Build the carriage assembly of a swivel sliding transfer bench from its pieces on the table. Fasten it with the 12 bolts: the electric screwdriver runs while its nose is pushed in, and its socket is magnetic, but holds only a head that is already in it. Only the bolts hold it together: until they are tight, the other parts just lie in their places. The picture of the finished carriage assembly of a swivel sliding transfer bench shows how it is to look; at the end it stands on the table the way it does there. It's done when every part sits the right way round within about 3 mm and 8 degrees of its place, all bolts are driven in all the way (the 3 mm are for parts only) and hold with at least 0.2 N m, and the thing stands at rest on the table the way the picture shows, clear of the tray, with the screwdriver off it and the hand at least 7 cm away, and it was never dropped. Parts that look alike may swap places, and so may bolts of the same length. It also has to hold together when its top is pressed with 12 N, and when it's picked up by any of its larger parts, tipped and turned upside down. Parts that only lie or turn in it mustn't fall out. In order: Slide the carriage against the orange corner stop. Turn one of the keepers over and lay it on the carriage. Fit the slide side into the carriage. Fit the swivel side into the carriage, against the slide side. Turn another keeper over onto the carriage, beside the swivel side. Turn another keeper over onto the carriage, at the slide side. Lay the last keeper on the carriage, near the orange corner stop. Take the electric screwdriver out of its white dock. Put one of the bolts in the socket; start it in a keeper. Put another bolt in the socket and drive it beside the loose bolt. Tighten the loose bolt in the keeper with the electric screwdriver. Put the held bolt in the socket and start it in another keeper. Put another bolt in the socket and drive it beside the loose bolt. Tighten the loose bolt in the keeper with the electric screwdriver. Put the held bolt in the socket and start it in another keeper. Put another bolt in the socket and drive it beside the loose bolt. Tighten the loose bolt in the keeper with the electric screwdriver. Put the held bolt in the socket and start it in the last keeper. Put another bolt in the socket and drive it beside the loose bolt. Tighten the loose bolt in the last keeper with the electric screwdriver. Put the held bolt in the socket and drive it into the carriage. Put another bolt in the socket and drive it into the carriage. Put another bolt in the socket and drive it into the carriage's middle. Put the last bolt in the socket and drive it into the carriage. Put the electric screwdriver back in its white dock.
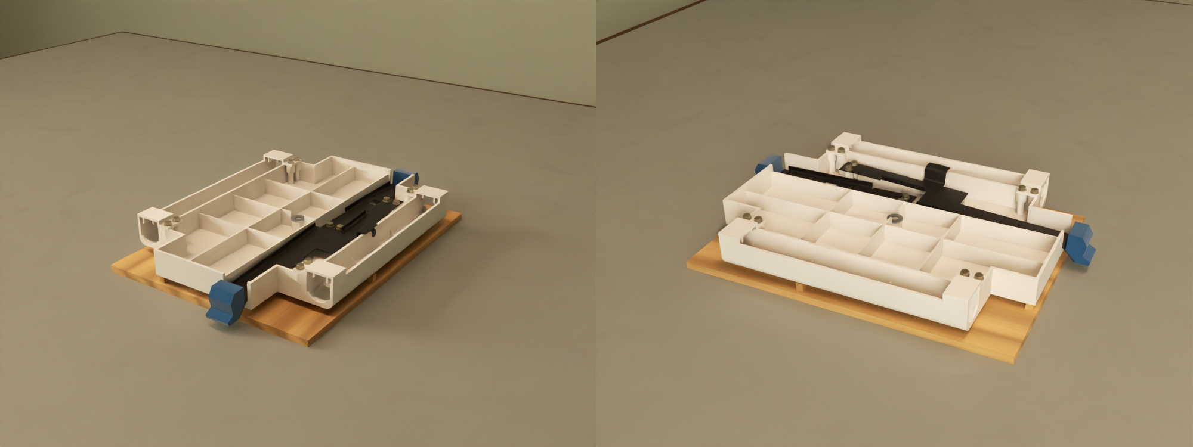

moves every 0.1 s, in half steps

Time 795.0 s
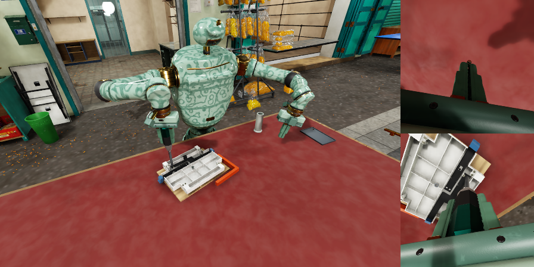C534 R460611394499600501400499507033e398564426 L592637432472596496596528491002e628587505

L405486463515448519500
L404486461515448519500
R497508499 L404488461515448519500
L403490459517448518500
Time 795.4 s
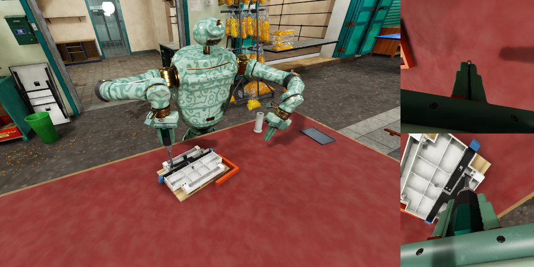C534 R460611394499600501400499507033e397564426 L570634423460591495586539533002e622586494

L405490460520450519500
L408488461520450519500
R500508500 L407486459521450520500
L409486458523452519500
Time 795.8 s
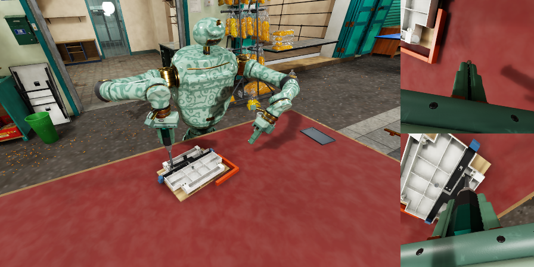C534 R460611394499600501400499507033e398564426 L549631414449586493561541568002e614586483

L409486458525452520500
R497508499 L405488460525452520500
L403488459525454520500
L402486457528454521500
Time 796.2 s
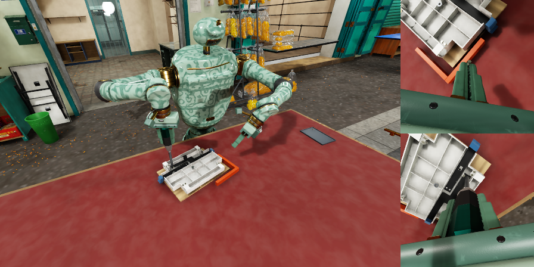C534 R460611394499600501400499507033e397565426 L531629407441580491531533589002e602585473

L403488459530456520500
L406490464530456520500
L408492465530458520500
L410496464530462520500
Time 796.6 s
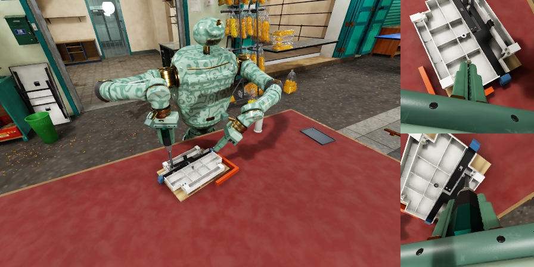C534 R460611394499600501400499507033e397565426 L507626397431572489493508599002e587585464

L427514473522472515500
L449534483515482510500e456516491
L469548490506490506500
L481556495
